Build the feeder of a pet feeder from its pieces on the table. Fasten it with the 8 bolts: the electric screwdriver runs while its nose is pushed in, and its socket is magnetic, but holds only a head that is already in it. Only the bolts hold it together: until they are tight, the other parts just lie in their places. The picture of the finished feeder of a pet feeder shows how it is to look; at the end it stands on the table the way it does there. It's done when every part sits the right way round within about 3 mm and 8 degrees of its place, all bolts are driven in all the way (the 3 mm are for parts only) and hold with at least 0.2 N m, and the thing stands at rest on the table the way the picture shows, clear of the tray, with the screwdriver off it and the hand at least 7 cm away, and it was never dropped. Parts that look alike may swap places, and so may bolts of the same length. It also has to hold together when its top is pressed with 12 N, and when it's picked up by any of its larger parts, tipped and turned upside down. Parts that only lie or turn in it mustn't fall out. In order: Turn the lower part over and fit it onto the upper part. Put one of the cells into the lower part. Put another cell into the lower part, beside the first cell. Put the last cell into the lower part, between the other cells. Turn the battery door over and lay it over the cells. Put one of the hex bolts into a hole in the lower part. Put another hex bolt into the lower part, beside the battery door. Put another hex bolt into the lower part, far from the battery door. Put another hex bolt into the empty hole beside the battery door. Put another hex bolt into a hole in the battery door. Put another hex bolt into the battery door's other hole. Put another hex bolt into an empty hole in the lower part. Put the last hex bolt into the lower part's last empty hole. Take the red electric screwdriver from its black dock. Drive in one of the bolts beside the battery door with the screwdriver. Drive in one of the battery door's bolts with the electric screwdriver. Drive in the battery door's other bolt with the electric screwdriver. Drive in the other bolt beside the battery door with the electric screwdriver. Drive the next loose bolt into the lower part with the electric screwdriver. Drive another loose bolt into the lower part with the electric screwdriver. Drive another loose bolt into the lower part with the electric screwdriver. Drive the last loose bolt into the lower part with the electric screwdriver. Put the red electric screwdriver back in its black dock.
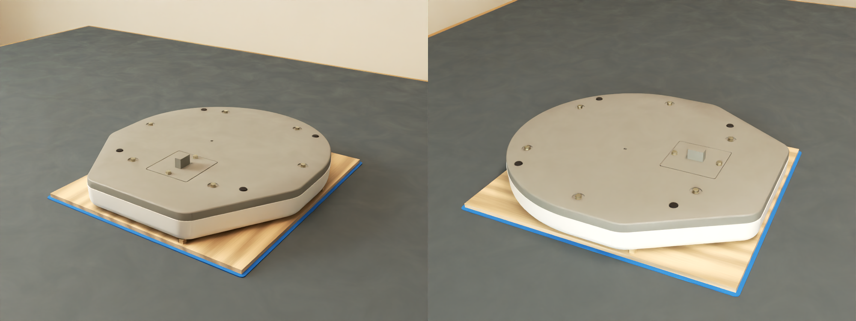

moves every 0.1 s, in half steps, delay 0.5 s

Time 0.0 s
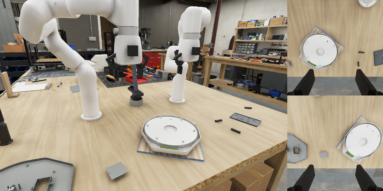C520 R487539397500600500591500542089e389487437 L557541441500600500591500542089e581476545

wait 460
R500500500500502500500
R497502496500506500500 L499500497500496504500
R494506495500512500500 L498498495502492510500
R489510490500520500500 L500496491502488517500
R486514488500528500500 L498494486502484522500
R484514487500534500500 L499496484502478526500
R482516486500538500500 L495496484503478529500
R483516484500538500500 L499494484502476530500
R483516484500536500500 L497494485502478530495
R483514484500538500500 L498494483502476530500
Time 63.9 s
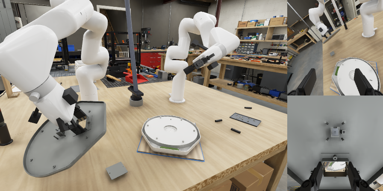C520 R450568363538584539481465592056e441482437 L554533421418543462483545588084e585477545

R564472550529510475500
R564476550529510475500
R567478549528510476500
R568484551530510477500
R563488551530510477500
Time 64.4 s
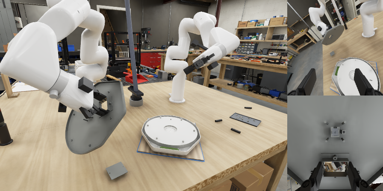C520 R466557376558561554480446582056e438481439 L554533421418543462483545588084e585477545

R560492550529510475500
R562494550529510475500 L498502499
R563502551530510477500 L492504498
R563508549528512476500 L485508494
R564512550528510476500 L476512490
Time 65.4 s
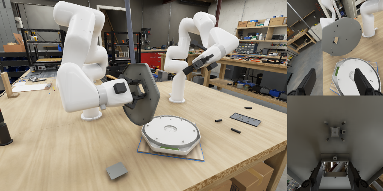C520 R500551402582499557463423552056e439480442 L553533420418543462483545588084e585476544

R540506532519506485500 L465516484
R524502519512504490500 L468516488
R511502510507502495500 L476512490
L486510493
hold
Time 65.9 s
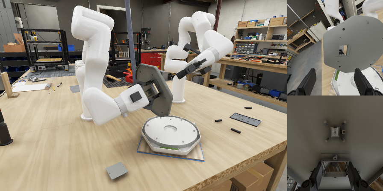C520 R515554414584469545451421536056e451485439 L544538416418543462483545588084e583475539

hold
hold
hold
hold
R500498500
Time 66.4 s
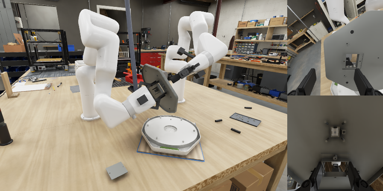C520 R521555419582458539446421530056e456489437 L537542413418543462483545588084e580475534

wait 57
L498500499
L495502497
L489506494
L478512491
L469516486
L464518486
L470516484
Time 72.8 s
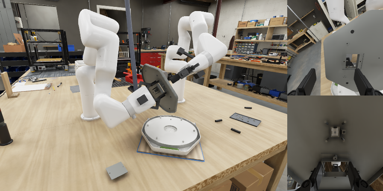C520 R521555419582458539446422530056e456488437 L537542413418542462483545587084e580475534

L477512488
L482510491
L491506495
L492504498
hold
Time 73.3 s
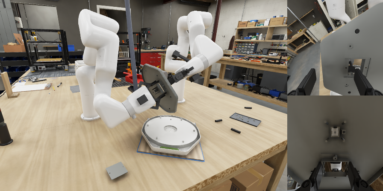C520 R521555419582458539446422530056e456488437 L530545410418543462483545588084e577475529

hold
hold
L502500501499500502460
L500500500499500502460
L501500498500500500460
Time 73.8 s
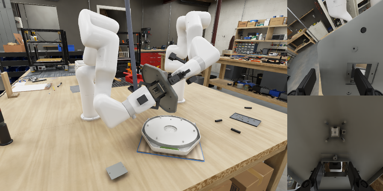C520 R521555419582458539446422530056e456488437 L527547408418542462483545588084e574475526

L500500500500500500460
L500500500500500500460
L500500500500500500490
L500500500500500500490
L500500500500500500490
hold
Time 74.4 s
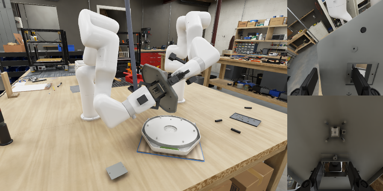C520 R521555419582458539446422530056e456488437 L527547408418542462482545587073e574475526

hold
hold
hold
hold
hold
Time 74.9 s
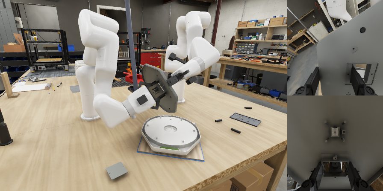C520 R521555419582458539446422530056e456488437 L527547408418542462482545587068e574475526

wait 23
R500500500500500500515
hold
hold
hold
hold
R496502498
R491504495
R479512489
R465520481
R446530474e521532464 L501502498501500498500
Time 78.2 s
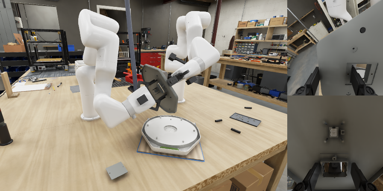C520 R521555419582458539446422530071e456488437 L527547408418542462483546587068e574475526

R435534468 L501508494503500495500
R431536468 L501518489507500488500
R432532466498500504500 L501530485510502481500
R441526474494500511500e498518474 L502540479511502474500
R449520476491500518500 L501548473514502469500
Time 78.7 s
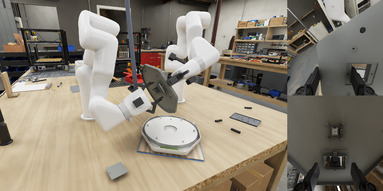C520 R516558416582458539446421530071e457490434 L527547408418542461483546587068e574475526

R463514485489498526500 L501552471513502466500
R470506484486498531500 L501552471514504464500
R476502490485498533500 L503552472516502465500
R476502490484500535500 L502550474515502467500
R476502490482500534500e459450562 L504550475513502466500e456520459
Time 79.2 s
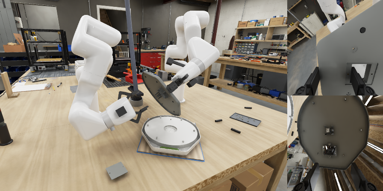C520 R499566408585464539451419532071e459498425 L527554404425557466491542590068e571475522

R475502487482500534500 L505546473513502466500
R474502489484498535500 L502548474514504464500
R474502489484498535500 L504552475516504465500
R473504491486500536500 L507552474516502465500
R473508491486500536500e299478555 L507548474513502466500
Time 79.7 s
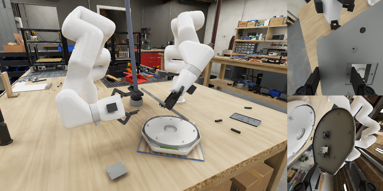C520 R491567405590494542474414543071e452488433 L528569397446581477505531595068e562479510

R472508485483500536500 L504548475513504466500
R475504483480500537500 L502552479513504466500
R474502480480500537500 L504550480512502473500
R474502484481500535500 L502546483508502480500
R473504486482500534500 L505544487506500485500
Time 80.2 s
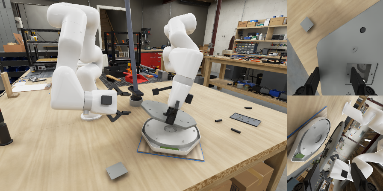C520 R484568403587526541499416554071e430476449 L529582390474596489515515598068e550487498

R473504486484500535500 L501538494e482530484
R475504487484498535500 L502524496502500496500
R472500485484500535500 L499514497
R473502488484500535500
R474504489484500535500 L501502503502500501500
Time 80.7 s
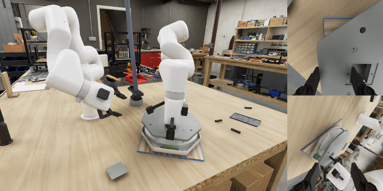C520 R477570399574557535524429566071e400478461 L530595385498600499520501598068e540500487

R474504489486500536500
R473502488486500536500 L500498500
R471500487484498535500
R471502487484498535500e507500513
R471500487484500535500
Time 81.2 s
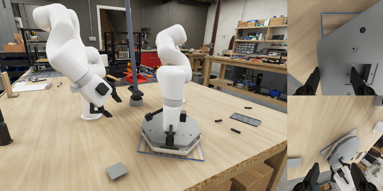C520 R470570395553581525543450575071e398479469 L530600384501600500520500598068e537504485

R473500488484500535500
R474500489486500531500
R478502491488500527500
R483502493491500522500
R491500495494500515500
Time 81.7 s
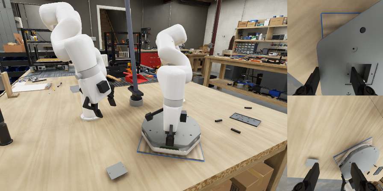C520 R463571392525596512554476581071e400478474 L530600384500600500520500598068e537504485

R495500497
hold
hold
hold
hold
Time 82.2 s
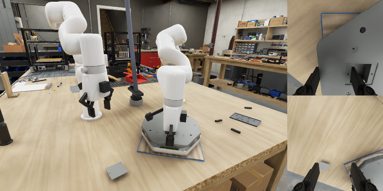C520 R457571389501600501557498582071e403478476 L530600384500600500520500598068e537504485

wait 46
L500500500
L501504503
L501508503
L501510503
L500508500
L503506499
L502504501
L499504502
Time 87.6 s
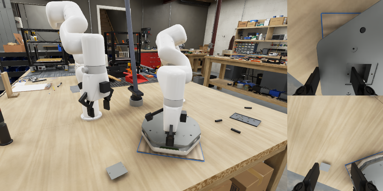C520 R457571389500600500557500582071e404478476 L530600384500600499520501598068e537504485

L500506500
L501506498
L502504496
L501504494
L502504496
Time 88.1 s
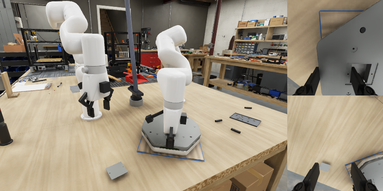C520 R457571389500600500557500582071e404478476 L530602384500600500520500598068e537505484

L502502501
L503500504
L502502505
L500504504
L497504501
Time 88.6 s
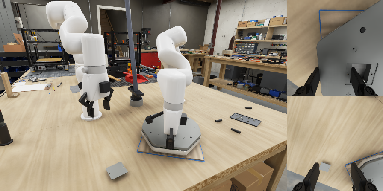C520 R457571389500600500557500582071e404478476 L530603384500600501519499598068e537506483

L496500500
L495500497
L496498498
L497498501
L498496504
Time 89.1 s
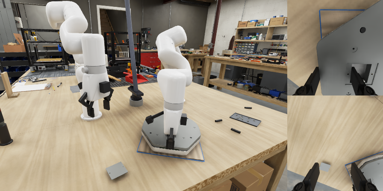C520 R457571389500600500557500582071e404478476 L530604384500600499519501598068e537505484

L500498504
L501498503
L503500499
L504500497
L503500495
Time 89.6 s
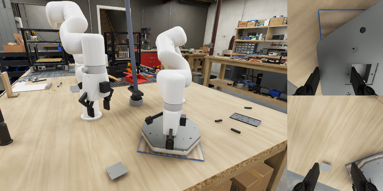C520 R457571389500600500557500582071e404478476 L530604384500600500520500598068e537505484

L501498498
L500496500
L499496502
hold
hold
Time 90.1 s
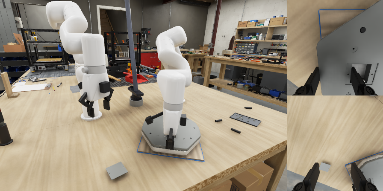C520 R457571389500600500557500582071e404478476 L530604384500600500520500598068e537505484

hold
hold
hold
hold
hold
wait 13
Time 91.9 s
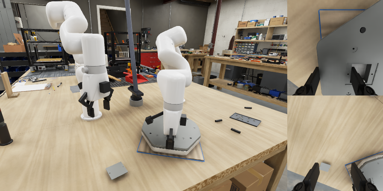C520 R457571389500600500557500582071e404478476 L530604384500600499520501598068e537505484

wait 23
L500500500
L499500497
L501502498500500500500
hold
L503500499
L503502499
L502502501
hold
L501502503
L499504502
L499504502497500501500
L500504500
L500504500
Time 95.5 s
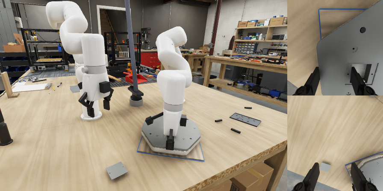C520 R457571389500600500557500582071e404478476 L530605384500600499520501598068e537505484

hold
L500506500495500502500
L503506499
L502508501
hold
hold
L501508503
hold
L502506501
L502504501
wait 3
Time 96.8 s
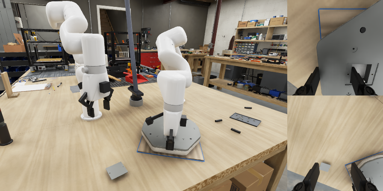C520 R457571389500600500557500582071e404478476 L530605384500600499520501598068e537505483

hold
hold
hold
hold
hold
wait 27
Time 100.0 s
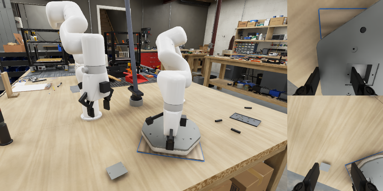C520 R457571389500600500557500582071e404478476 L530605384500600498520502598068e537505484

hold
hold
L502504501500500500500
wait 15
L502504501500500500514
L502504501500500500510
hold
hold
hold
hold
L498498499
L498496499
L500486500
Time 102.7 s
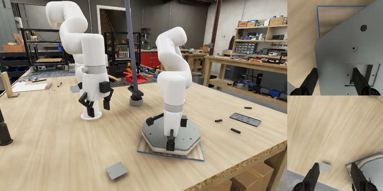C520 R457571389500600500557500582071e404478476 L531606384500600498519502598079e537505484

L499472502
L501462503500496500500
L507464508500492500500e501484516
L516472513500482500500
L525480517502472501500
L527492521502468501500
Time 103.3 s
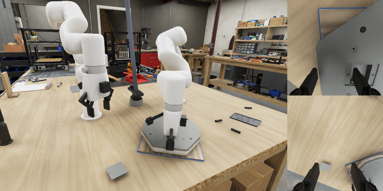C520 R457571389500600500557500582071e404478476 L530605384500600498520502598078e537505484

L529498522502464501500
L529498522500462500500
L532498521500462500500
L533498524502462501500e498488517
L531500523502462501500
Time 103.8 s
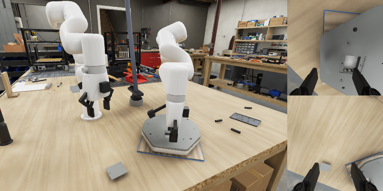C520 R457571389500600500557500582071e404478476 L533596386500600498507502600078e538500488

L529500522500462500500
L534500522500462500500
L532498521500464500500
L531500523502462501500
L531500523502462501460
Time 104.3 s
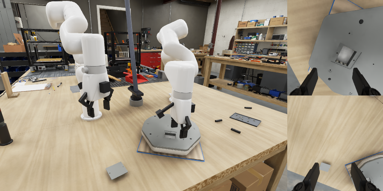C520 R457571389500600500557500582071e404478476 L541596392499600498474502596078e539496493

L533500524500462500460
L530500525500462500460e498492517
L529498522500462500500
L530502525502464501460
L530502525502464501467
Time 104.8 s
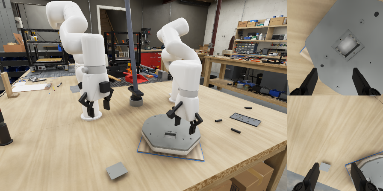C520 R457571389500600500557500582071e404478476 L549596398499600498443501582078e540493496

L529502522502462501500
L529500522500462500500
L531500523500462500500e498494512
L533500524500462500500
L531502523502462501500
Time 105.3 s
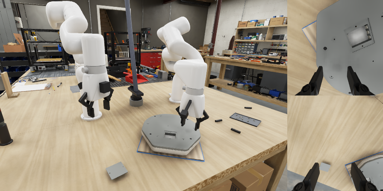C520 R457571389500600500557500582071e404478476 L557596404499600498418500557052e540490500

L531500523502462501500
L529500522500464500500
L531502523500462500500e494498511
L529502522500462500500
L530500525502462501500
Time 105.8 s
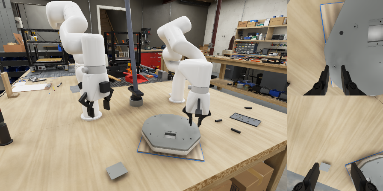C520 R457571389500600500557500582071e404478476 L565596411499600498403500526028e541488503

L529498522502464501500
L528500524500462500500
L530500525500462500500
L532498526500462500500e490502506
L531498523502464501500
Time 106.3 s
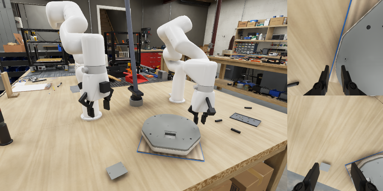C520 R457571389500600500557500582071e404478476 L573596417499600499400499491028e540487506

L529502527503462499500
L534502525501462498500
L530502525500464500500
L533500524500462500500
L529500522502462501500
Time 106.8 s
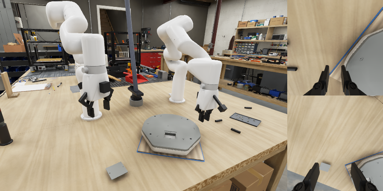C520 R457571389500600500557500582071e404478476 L581596423499600498409498458028e540486508

L528500524502462501500
L533500524500462500500
L529500522500462500500
L529500522500462500500
L531500523500462500500
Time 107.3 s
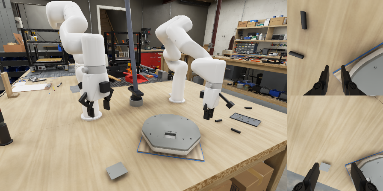C520 R457571389500600500557500582071e404478476 L589596430500600499429499430028e538487509

L530500525500462500500
L530500525502462501500e487512491
L533502524502462501500
L531504523500464500500
L533508524501462498500
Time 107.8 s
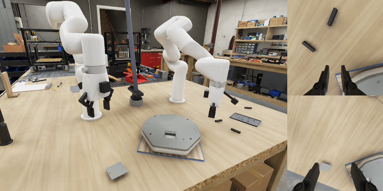C520 R457571389500600500557500582071e404478476 L597596436500600499457499410028e536488509

L533510524501462498500
L533512524500462500500
L531512523500464500500
L529510522500466500500
L521508516500474500500
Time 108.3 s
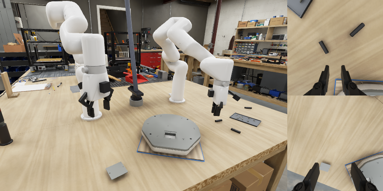C520 R457571389500600500557500582071e404478476 L605597442499600499491499400028e534490507

L516506513500482500500
L508504506500490500500
hold
hold
hold
